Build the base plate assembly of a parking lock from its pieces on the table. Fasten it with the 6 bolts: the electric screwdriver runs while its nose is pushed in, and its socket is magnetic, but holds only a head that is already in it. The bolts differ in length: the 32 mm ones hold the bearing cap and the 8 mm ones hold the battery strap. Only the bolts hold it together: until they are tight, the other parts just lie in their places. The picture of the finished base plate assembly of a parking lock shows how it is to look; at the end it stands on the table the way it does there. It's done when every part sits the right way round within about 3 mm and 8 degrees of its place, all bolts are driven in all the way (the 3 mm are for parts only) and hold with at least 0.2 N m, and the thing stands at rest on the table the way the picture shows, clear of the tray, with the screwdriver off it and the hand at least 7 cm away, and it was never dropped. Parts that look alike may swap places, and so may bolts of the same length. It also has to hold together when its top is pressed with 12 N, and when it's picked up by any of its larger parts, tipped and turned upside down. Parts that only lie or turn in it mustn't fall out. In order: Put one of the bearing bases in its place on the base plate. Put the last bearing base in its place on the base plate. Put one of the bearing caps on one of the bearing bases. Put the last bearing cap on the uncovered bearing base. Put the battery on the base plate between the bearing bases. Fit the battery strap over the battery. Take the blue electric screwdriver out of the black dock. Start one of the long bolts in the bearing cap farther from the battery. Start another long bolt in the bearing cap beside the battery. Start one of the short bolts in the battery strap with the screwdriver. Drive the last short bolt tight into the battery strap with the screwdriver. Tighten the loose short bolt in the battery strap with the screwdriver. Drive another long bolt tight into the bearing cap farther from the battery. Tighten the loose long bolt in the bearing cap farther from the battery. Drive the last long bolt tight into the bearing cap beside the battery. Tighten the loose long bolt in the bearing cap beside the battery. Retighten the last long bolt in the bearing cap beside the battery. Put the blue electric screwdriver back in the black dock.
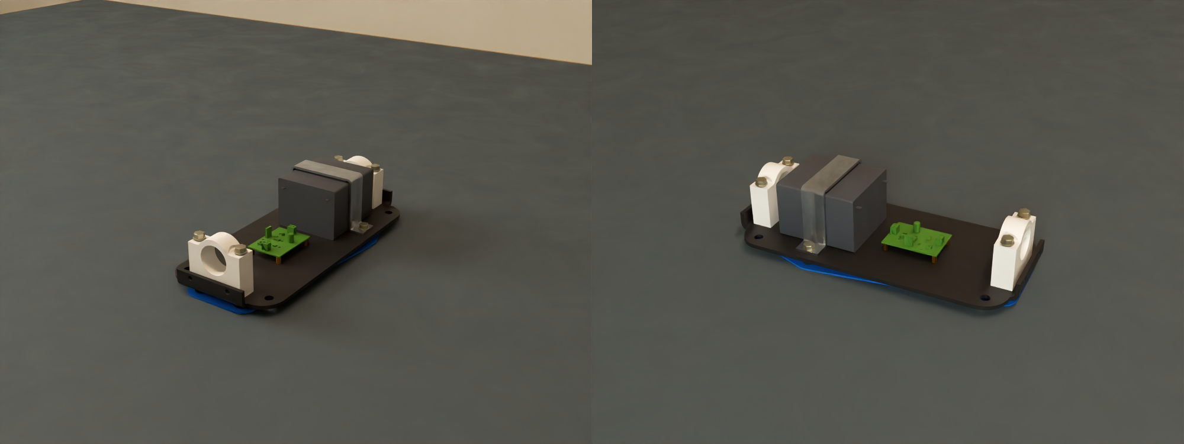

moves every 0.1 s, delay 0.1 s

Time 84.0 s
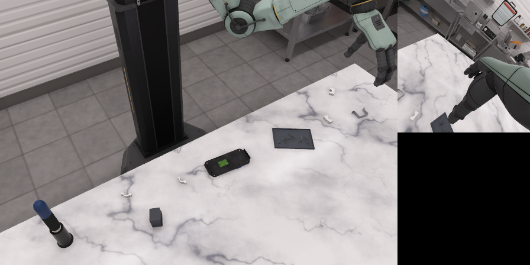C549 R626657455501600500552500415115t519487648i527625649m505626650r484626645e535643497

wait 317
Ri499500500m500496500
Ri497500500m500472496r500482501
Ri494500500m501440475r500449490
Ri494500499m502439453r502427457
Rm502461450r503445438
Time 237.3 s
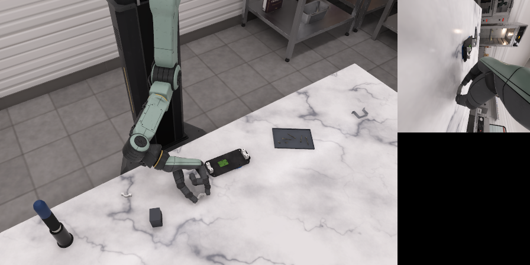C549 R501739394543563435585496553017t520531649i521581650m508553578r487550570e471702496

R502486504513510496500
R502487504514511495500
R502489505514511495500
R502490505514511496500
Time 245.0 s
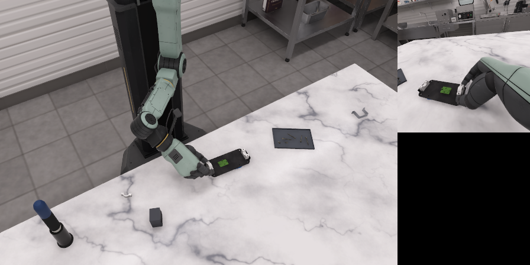C549 R507737419562575525539498408018t519530649i521581650m508553578r487550570e475703515

Rt500495500i499505500m500499504r500499504
Rt501494500i499506500m500500507r500499506
Rm500499508r500499507
Rt501498500m499500507r500499506
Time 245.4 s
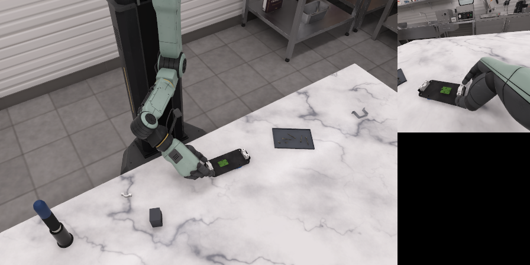C549 R507737419562575525539498408025t519525649i520587650m508553583r487549574e475703515

hold
Rm500500503
Rr500500501
Rm500500501
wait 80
R498493500
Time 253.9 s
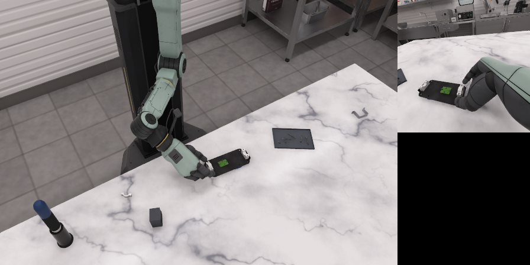C549 R507737419562575525539498408027t519524649i520589650m508552589r487549579e475703515

R496485499
R489481497501505502500
R482482495503511504500
R486488496503509503500
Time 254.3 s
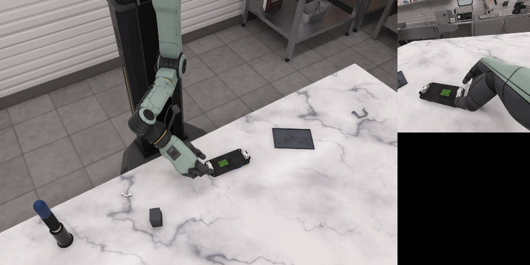C549 R505732419562575523536499407027t520524649i520589650m508552589r487549579e475703515

hold
hold
R500500500500500500500
hold
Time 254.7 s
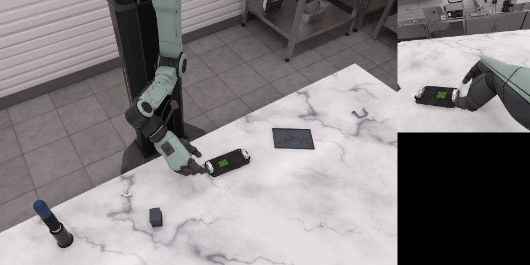C549 R501729417561576520528502404027t520524649i520589650m508552589r487549579e475703515

hold
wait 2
Rt500498501i500503501
Rt500489502i499513502
Rt500476502i500525501
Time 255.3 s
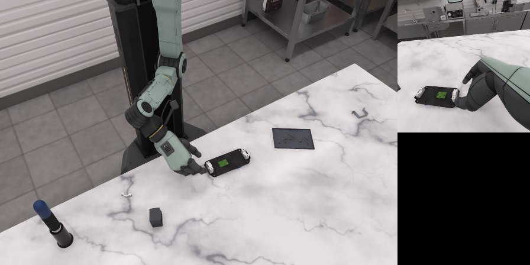C549 R501729418562576520528502404030t519523649i520591651m508552589r487549579e475703516

Rt500470499i500526499
Rt500475496i501522496
Rt500486497
hold
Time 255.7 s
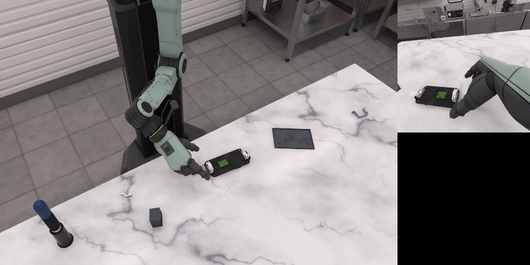C549 R501729418562576520528502404073t519493649i519619650m508552589r487549579e476703516

hold
hold
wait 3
R498500499500501501500t500506501i499492502
R491497497502507502500t500510501i499488502
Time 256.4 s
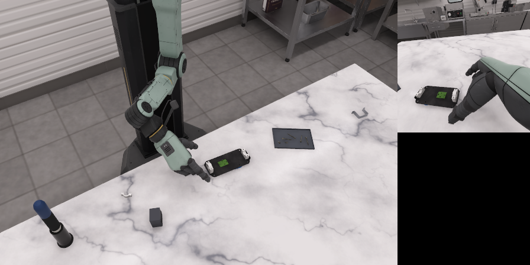C549 R501729417561576520528502404082t519487647i520625648m508552589r487549579e476703516

R484494495503512504500t500512501i500486501
R481494494504515505500t500511500i500488500
R480495494504517506500t500511500i500490500
R481496494504517507500t500511500i500490496
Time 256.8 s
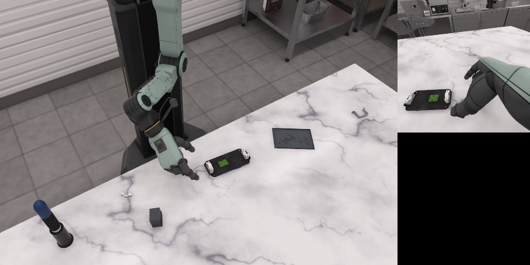C549 R494727415560579512509508401058t520502649i519607650m508552589r487549579e476703517

R483497495504517507500t500510496i500490490
R484497495504517506500t501510489i502490485
R484497495504517506500t502510484i502493487
R484498495505517506500
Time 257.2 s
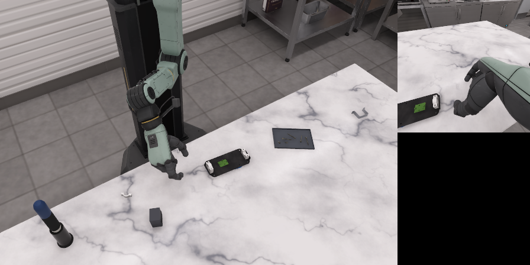C549 R486725412554584502482514403037t520516642i521593637m508552589r487549579e477703520

R484499495505517506500t501505490i501498495
R484499495504517507500t501505494i500499501
R485499495504516507500t500509495i500495501m500500497r500500497
R485499495505516506500t501511497i501491501m500500496r500500496
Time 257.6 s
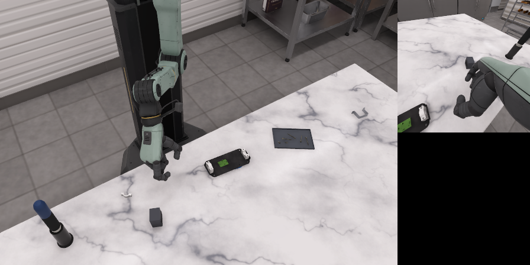C549 R478725410546589495456518412028t522524629i522590633m508552589r487549579e476703520

R485499494505517506500t500510498i501490498
R485499494504517507500t500494501i500504497m500500503r500500503
R486500495504517507500
R486500495505517507500t500491502
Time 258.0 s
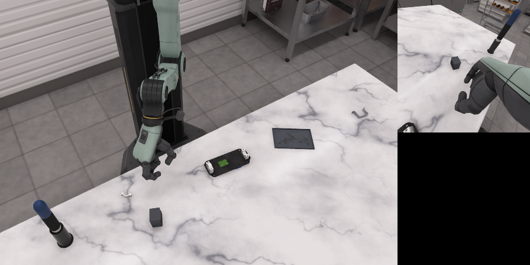C549 R471725408536593491433519428020t522529627i522585631m508552588r487548578e475703516

R486500494505517506500
R485501493505516506500
R485501494505516506500
R484500494504517507500
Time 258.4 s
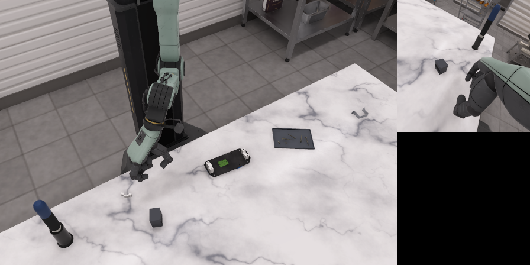C549 R464725405525596490416517449028t522523629i522589630m508552590r487549580e475703508

R484501494504517507500
R483501493505517506500
R482501492505517506500
R482501493505517506500
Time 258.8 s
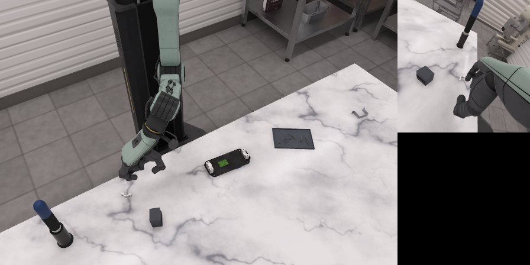C549 R456726402514599491404511474028t522523629i522589630m508552590r487549580e475702499

R482503493505517507500
R480504492505517507500
R478506491504516506500
R478511491504514505500
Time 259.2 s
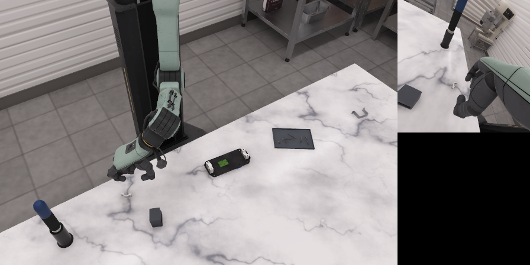C549 R447727399503600496400503500028t522523629i522589630m508552590r487549580e475700487

R482515493503511505500
R490515496502507503500
R496513499
R499508500
